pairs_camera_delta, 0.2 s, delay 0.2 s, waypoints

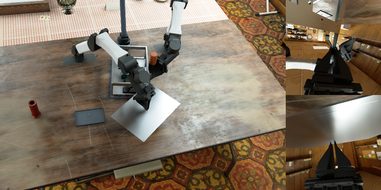R 17 64 1462, 49 82 28, 63 -56 54, 7. L 42 -94 1555, -71 65 -26, 69 60 -39, 10. Camera 2071, 9 -62 -78

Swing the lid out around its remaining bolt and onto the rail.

R: position x=+1 y=+0 z=+0 rotation rx=-0.1 ry=+0.1 rz=-0.4 grip=-7 | L: position x=-1 y=+0 z=+0 rotation rx=+0.6 ry=-3.2 rz=-4.4 grip=-7
